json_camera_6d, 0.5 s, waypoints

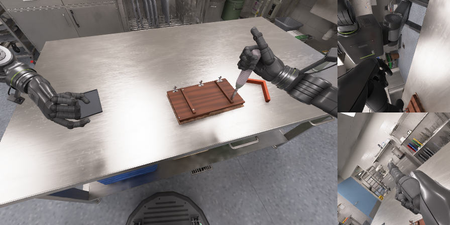R 204 -175 423, -100 -4 -3, 2 -89 45, 0, tips 65 95 80, 22 34 65, 5 31 59, -11 28 54, -27 36 69. L -244 -5 417, 77 13 63, -32 -77 55, 39, tips 15 -10 116, 15 -84 116, 6 -43 74, -10 -41 66, -22 -39 59. Base. Camera 490, 1 -58 -81
{"right": {"position": [0.204, -0.175, 0.423], "rotation": [0.043, -0.452, -0.891, 0.023, -0.891, 0.453], "gripper": 0.000, "thumb": [0.065, 0.095, 0.080], "index": [0.022, 0.034, 0.065], "middle": [0.005, 0.031, 0.059], "ring": [-0.011, 0.028, 0.054], "little": [-0.027, 0.036, 0.069]}, "left": {"position": [-0.244, -0.005, 0.417], "rotation": [-0.553, 0.621, 0.556, -0.319, -0.774, 0.547], "gripper": 0.039, "thumb": [0.015, -0.010, 0.116], "index": [0.015, -0.084, 0.116], "middle": [0.006, -0.043, 0.074], "ring": [-0.010, -0.041, 0.066], "little": [-0.022, -0.039, 0.059]}, "base": [0.000, 0.000, 0.000]}

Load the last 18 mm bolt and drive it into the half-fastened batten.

{"right": {"position": [0.205, -0.173, 0.427], "rotation": [0.057, -0.457, -0.888, 0.025, -0.888, 0.459], "gripper": 0.000, "thumb": [0.064, 0.096, 0.080], "index": [0.022, 0.035, 0.061], "middle": [0.005, 0.035, 0.056], "ring": [-0.011, 0.031, 0.051], "little": [-0.027, 0.037, 0.066]}, "left": {"position": [-0.244, -0.005, 0.417], "rotation": [-0.553, 0.621, 0.556, -0.318, -0.774, 0.548], "gripper": 0.039, "thumb": [0.014, -0.009, 0.116], "index": [0.015, -0.084, 0.116], "middle": [0.006, -0.043, 0.074], "ring": [-0.010, -0.041, 0.066], "little": [-0.021, -0.039, 0.059]}, "base": [0.000, 0.000, 0.000]}
